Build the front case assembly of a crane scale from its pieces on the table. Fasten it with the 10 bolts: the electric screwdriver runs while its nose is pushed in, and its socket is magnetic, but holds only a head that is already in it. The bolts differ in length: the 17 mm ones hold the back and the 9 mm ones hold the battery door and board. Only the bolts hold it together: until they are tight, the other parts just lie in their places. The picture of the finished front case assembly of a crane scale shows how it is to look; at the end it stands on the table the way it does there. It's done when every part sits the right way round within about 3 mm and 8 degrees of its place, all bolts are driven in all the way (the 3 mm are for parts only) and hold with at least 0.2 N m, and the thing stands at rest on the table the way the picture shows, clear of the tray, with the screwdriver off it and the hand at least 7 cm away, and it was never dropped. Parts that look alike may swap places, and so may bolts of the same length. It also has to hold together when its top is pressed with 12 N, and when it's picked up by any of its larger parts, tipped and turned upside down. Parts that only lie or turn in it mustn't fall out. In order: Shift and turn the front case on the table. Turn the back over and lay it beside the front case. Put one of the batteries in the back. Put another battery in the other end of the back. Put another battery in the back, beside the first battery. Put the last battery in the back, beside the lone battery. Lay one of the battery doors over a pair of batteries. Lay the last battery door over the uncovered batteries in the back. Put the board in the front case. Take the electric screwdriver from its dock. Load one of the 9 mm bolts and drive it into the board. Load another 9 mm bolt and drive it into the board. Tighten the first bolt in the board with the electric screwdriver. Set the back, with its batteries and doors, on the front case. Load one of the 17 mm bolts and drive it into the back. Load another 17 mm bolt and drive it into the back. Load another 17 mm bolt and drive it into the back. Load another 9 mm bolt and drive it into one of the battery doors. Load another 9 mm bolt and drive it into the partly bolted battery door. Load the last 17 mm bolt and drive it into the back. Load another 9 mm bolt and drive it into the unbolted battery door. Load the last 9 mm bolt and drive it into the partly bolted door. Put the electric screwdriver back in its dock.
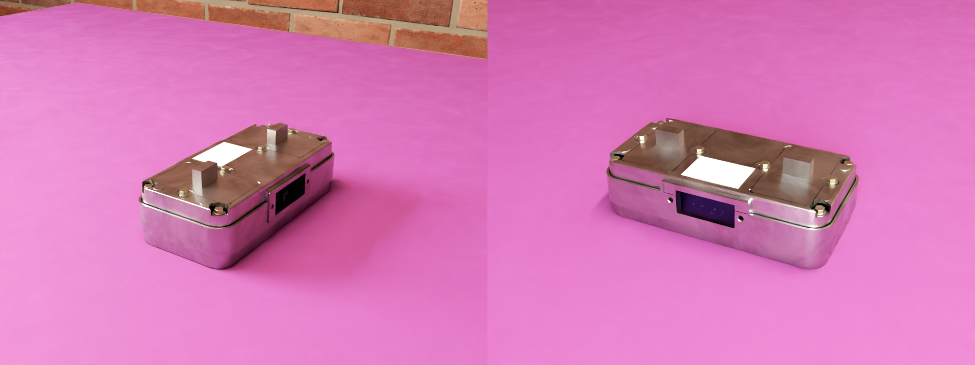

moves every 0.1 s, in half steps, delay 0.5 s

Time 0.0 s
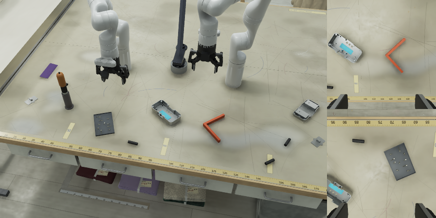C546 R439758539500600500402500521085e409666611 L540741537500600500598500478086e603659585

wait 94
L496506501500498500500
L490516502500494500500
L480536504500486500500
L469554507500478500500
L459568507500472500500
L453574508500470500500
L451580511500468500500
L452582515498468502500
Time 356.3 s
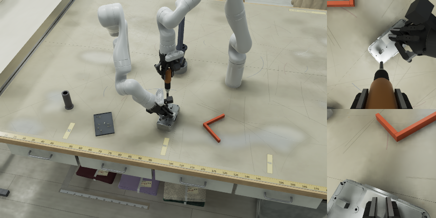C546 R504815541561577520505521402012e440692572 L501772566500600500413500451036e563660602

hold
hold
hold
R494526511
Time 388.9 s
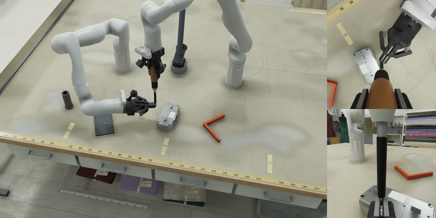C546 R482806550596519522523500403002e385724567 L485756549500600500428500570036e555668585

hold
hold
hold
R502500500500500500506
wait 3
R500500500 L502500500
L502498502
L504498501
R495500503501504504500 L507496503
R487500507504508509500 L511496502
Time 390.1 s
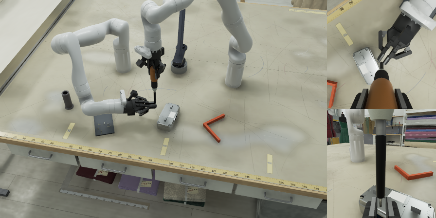C546 R483806550596519522523500403012e385724567 L485756550500600500428500570036e555668585

R474500512508514519500 L520496498500496500500
R463502520515524530500e493414551 L528500488500490500500
R475502516516532537500 L521508463500478500500
R506500507518536537500 L504516436500462500500
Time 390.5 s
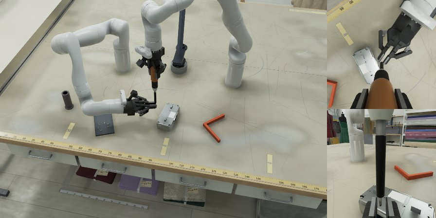C546 R483806550596519522523500403012e385724567 L485756550500600500428500570036e555668586

R534500497518536535500 L493524422502454500500
R545502490515536533500 L490530428502458500500
R550500485513534530500 L492532446498470500500
R550500485510532527500 L494530475498486500500
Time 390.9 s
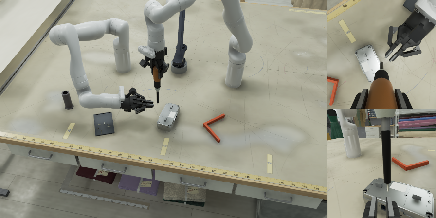C546 R478806552594530513511508401012e384713573 L489756549499600500426500567036e558666587

R546504486507528521500 L497526495498496500500
R541508489505522515500 L498522500
R531518491503516512500 L500514500
R523526493501508506500
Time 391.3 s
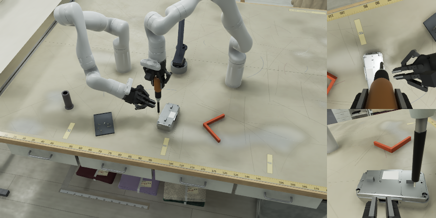C546 R484807551583555493478521405012e398690582 L489762533500600501408500540036e552672578

R515530493
R509526494
R506520499
R503518503
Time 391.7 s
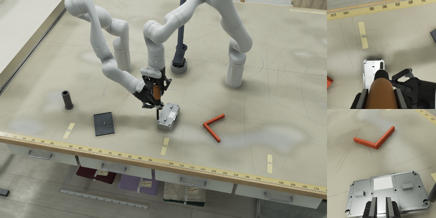C546 R492808549573566482459522411012e406685584 L488767531500600500407500537036e551673577

R499516504
R499518504
R499518506
hold
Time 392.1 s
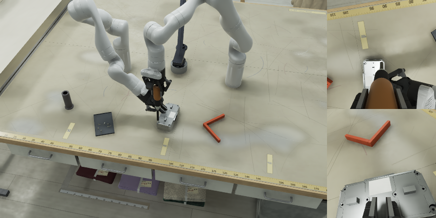C546 R496814548571568480456521413012e409689579 L489768531500600500407500537036e551673577

R500518508
hold
hold
hold
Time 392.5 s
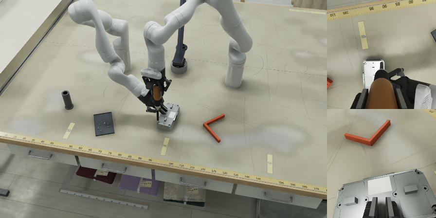C546 R496815548571567479456520413011e409690577 L489768531500600500407500537036e551673577

hold
hold
hold
hold
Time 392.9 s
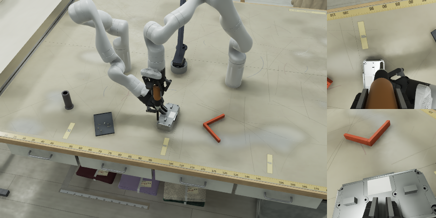C546 R496815548571567479456520413012e409690577 L489768531500600500407500537036e551673577

hold
hold
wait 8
L500500502
L500504502
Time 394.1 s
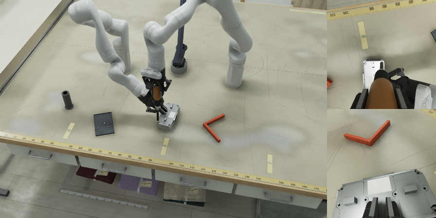C546 R496815548571567479456520413012e409690577 L489768531500600500407500537036e551673577

L501506504
L502506502
L502506502
L502506500
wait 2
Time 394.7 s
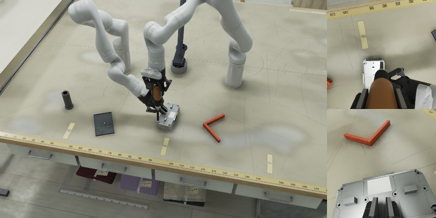C546 R496815548571567479456520413012e409690577 L489769532500600500407500537036e551673577

hold
hold
hold
hold
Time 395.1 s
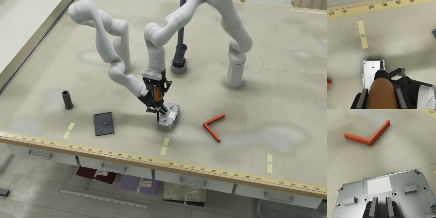C546 R496815548571567479456520413012e409690577 L489770532500600499407500537036e551673578

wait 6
L500500500
L500504500
L500508500
L500510500
L500508502
L502508502
L502508502
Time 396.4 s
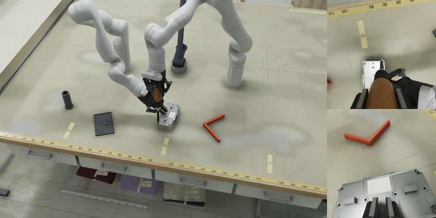C546 R496815548571567479456520413012e409690577 L489771532500600500407500537036e551673578

L502510502
L502510502
L502510500
L502510500
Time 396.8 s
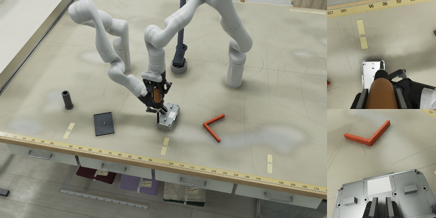C546 R496815548571567479456520413012e409690577 L489772532500600499407500537036e551673577

hold
hold
hold
hold
